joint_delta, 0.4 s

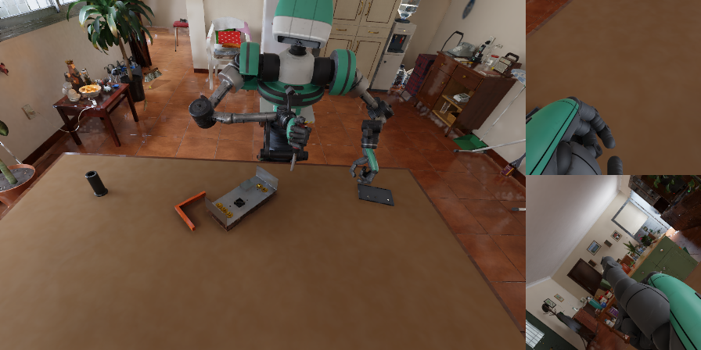R joints 65 38 -74 127 151 67 -11, 526 30 1113, 61 79 9, 78 -61 13, 0, tips 65 95 80, 21 36 68, 5 32 57, -12 29 53, -27 35 66. L joints 4 55 -4 131 39 -76 93, 460 246 872, 18 -54 -82, -71 -65 27, 2, tips 17 -34 106, 18 -59 107, 6 -43 74, -10 -40 66, -21 -39 60. Torso joints 230. Base. Camera 1157 -175 1515, -74 5 -68, 1 100 7

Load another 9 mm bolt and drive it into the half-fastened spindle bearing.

R517365478462496566450500t499501500i500502496m500503499r500502497l500502497 L337560624452498589377499t500500500m500500500r500500500l500500500 T499 B500500500
